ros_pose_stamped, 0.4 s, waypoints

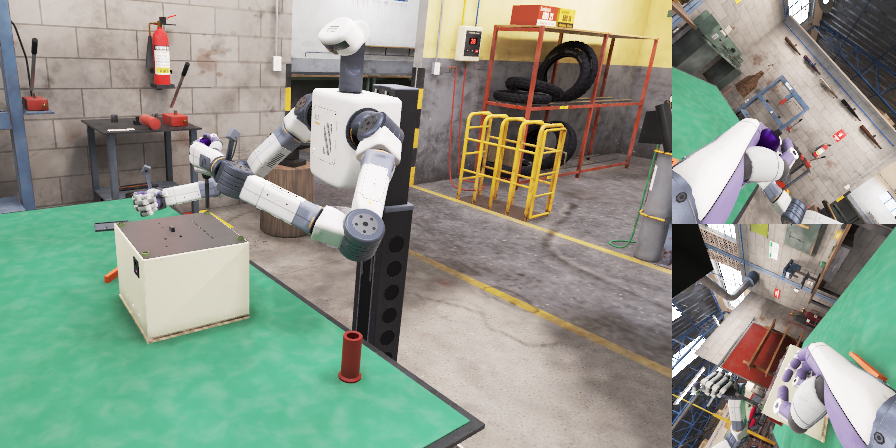R 597 -124 198, -42 85 32, 90 44 1, 0, tips 18 36 106, 18 58 108, 6 43 74, -10 41 66, -21 39 59. L 479 48 380, -49 -87 11, -87 48 -11, 0, tips 35 -64 103, 20 -37 69, 5 -36 69, -9 -32 64, -22 -30 62. Base. Camera 834 1456 655, -44 -84 -32, -89 45 5
right_pose: {position: {x: 0.5974, y: -0.1238, z: 0.1977}, orientation: {x: -0.307, y: -0.498, z: -0.430, w: 0.688}}
right_gripper: {position: 0.0000}
right_thumb: {thumb_x: 0.0176, thumb_y: 0.0361, thumb_z: 0.1063}
right_index: {index_x: 0.0183, index_y: 0.0580, index_z: 0.1078}
right_middle: {middle_x: 0.0064, middle_y: 0.0435, middle_z: 0.0743}
right_ring: {ring_x: -0.0102, ring_y: 0.0407, ring_z: 0.0662}
right_little: {little_x: -0.0212, little_y: 0.0395, little_z: 0.0595}
left_pose: {position: {x: 0.4789, y: 0.0484, z: 0.3802}, orientation: {x: 0.303, y: -0.594, z: 0.413, w: 0.620}}
left_gripper: {position: 0.0000}
left_thumb: {thumb_x: 0.0355, thumb_y: -0.0635, thumb_z: 0.1027}
left_index: {index_x: 0.0198, index_y: -0.0368, index_z: 0.0689}
left_middle: {middle_x: 0.0054, middle_y: -0.0357, middle_z: 0.0686}
left_ring: {ring_x: -0.0092, ring_y: -0.0318, ring_z: 0.0644}
left_little: {little_x: -0.0218, little_y: -0.0301, little_z: 0.0621}
base: {forward: 0.0000, left: 0.0000, turn_left: 0.000}

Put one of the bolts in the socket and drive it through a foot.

right_pose: {position: {x: 0.5973, y: -0.1239, z: 0.1976}, orientation: {x: -0.308, y: -0.498, z: -0.430, w: 0.687}}
right_gripper: {position: 0.0003}
right_thumb: {thumb_x: 0.0175, thumb_y: 0.0365, thumb_z: 0.1063}
right_index: {index_x: 0.0183, index_y: 0.0577, index_z: 0.1077}
right_middle: {middle_x: 0.0063, middle_y: 0.0435, middle_z: 0.0747}
right_little: {little_x: -0.0210, little_y: 0.0395, little_z: 0.0597}
left_pose: {position: {x: 0.4786, y: 0.0484, z: 0.3772}, orientation: {x: 0.303, y: -0.596, z: 0.412, w: 0.619}}
left_thumb: {thumb_x: 0.0339, thumb_y: -0.0652, thumb_z: 0.1020}
left_index: {index_x: 0.0212, index_y: -0.0447, index_z: 0.0589}
left_middle: {middle_x: 0.0053, middle_y: -0.0457, middle_z: 0.0576}
left_ring: {ring_x: -0.0104, ring_y: -0.0430, ring_z: 0.0516}
left_little: {little_x: -0.0225, little_y: -0.0402, little_z: 0.0470}
base: {forward: 0.0000, left: 0.0001, turn_left: 0.000}
